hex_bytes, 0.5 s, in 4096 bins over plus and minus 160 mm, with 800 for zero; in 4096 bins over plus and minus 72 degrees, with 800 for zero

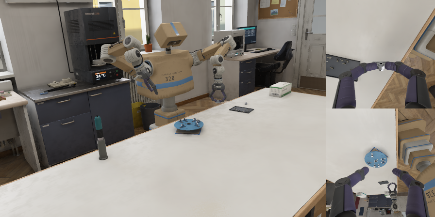R -79 367 1474, 39 90 20, -42 -1 91, 56, tips 0 -36 146, 0 36 146. L 364 577 1853, 0 100 0, -91 0 41, 14, tips 0 16 129, 0 -14 130. Base. Camera 643, -2 31 95, 100 7 0

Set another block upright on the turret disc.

8008008008008008008D9800800800800800800808805664800800800FFF800800800800800800800800800
